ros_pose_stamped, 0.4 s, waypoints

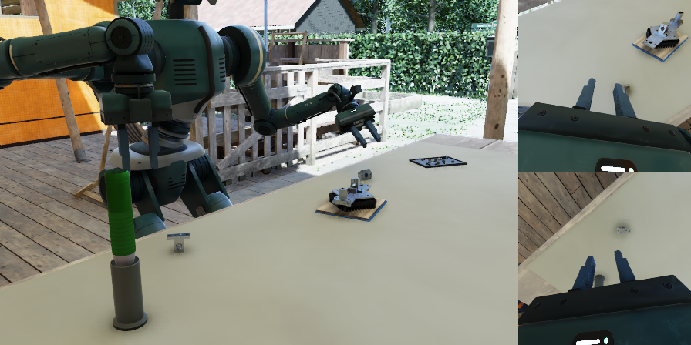R 399 -389 181, 0 0 -100, 37 93 0, 36. L 416 380 104, 76 -34 -55, -56 -77 -30, 34. Base. Camera 1084 -836 379, -65 71 -26, 74 67 -1
right_pose: {position: {x: 0.3988, y: -0.3888, z: 0.1812}, orientation: {x: -0.189, y: -0.982, z: -0.001, w: 0.001}}
right_gripper: {position: 0.0360}
left_pose: {position: {x: 0.4158, y: 0.3800, z: 0.1040}, orientation: {x: 0.812, y: -0.339, z: 0.475, w: 0.011}}
left_gripper: {position: 0.0336}
base: {forward: 0.0000, left: 0.0000, turn_left: 0.000}

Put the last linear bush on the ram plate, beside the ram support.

right_pose: {position: {x: 0.3988, y: -0.3887, z: 0.1811}, orientation: {x: -0.189, y: -0.982, z: -0.001, w: 0.001}}
left_pose: {position: {x: 0.3902, y: 0.3425, z: 0.0449}, orientation: {x: 0.821, y: -0.173, z: 0.532, w: 0.114}}
base: {forward: 0.0001, left: 0.0001, turn_left: 0.000}
